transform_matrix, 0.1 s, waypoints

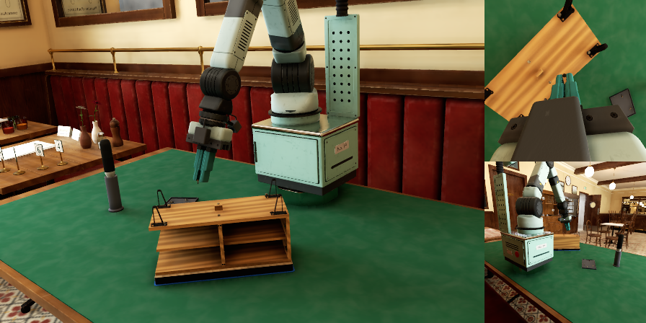R 457 27 207, 35 -6 -94, 23 -96 15, 6. Camera 1178 846 573, -69 -66 -30, -67 74 -8
matrix: 0.909 0.231 0.348 0.457 0.267 -0.962 -0.060 0.027 0.321 0.147 -0.936 0.207; gripper: 0.006

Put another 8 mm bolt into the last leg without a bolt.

matrix: 0.823 0.490 0.287 0.457 0.516 -0.856 -0.019 0.054 0.237 0.164 -0.958 0.212; gripper: 0.005
